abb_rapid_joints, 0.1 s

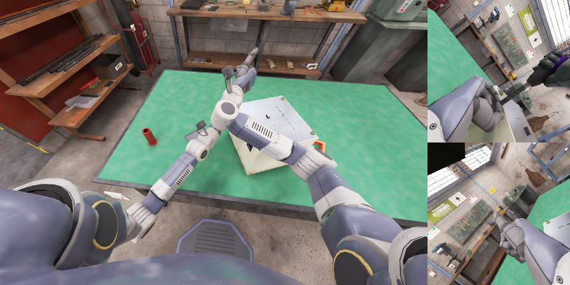R joints 6 60 -69 90 145 86 -23, 636 -6 1121, 93 38 1, 38 -92 12, 0, tips 65 95 80, 22 34 64, 6 31 59, -11 27 52, -28 41 71. L joints 30 15 -59 91 20 -4 86, 568 -37 951, 38 -92 10, -93 -38 1, 0, tips 17 -40 106, 19 -53 108, 7 -44 65, -10 -42 58, -21 -41 53. Torso joints 526. Base. Camera 106 11 1377, 57 7 -82, 13 -99 0
T_ROB_R: MoveAbsJ [6.4,60.0,-69.1,89.9,144.7,85.8,-22.6], vmax, fine, tool0;
T_ROB_R: g_MoveTo 0.0;
T_ROB_R: Set_thumb [65.3,95.1,79.7];
T_ROB_R: Set_index [21.8,34.2,64.4];
T_ROB_R: Set_middle [5.7,30.8,58.6];
T_ROB_R: Set_ring [-11.2,27.5,51.9];
T_ROB_R: Set_little [-28.0,41.0,70.7];
T_ROB_L: MoveAbsJ [29.6,15.0,-58.6,90.6,20.4,-3.8,86.2], vmax, fine, tool0;
T_ROB_L: g_MoveTo 0.0;
T_ROB_L: Set_thumb [16.8,-40.3,106.0];
T_ROB_L: Set_index [19.0,-52.8,107.5];
T_ROB_L: Set_middle [6.7,-44.1,65.0];
T_ROB_L: Set_ring [-9.6,-42.4,58.3];
T_ROB_L: Set_little [-21.4,-40.7,52.8];
Set_torso [526.2];
Set_base [0.0,0.0,0.0];

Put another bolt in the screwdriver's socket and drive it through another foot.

T_ROB_R: MoveAbsJ [11.1,57.5,-69.6,94.1,145.7,76.6,-21.7], vmax, fine, tool0;
T_ROB_R: Set_thumb [64.5,95.6,79.3];
T_ROB_R: Set_index [21.9,34.4,62.2];
T_ROB_R: Set_middle [5.6,32.9,57.7];
T_ROB_R: Set_ring [-11.5,28.9,50.9];
T_ROB_R: Set_little [-28.0,41.0,70.2];
T_ROB_L: MoveAbsJ [29.2,15.0,-58.2,90.8,20.2,-3.9,86.2], vmax, fine, tool0;
T_ROB_L: Set_thumb [18.9,-43.8,104.3];
T_ROB_L: Set_index [19.9,-50.1,106.2];
T_ROB_L: Set_little [-21.1,-40.7,53.5];
Set_base [0.0,0.2,0.0];
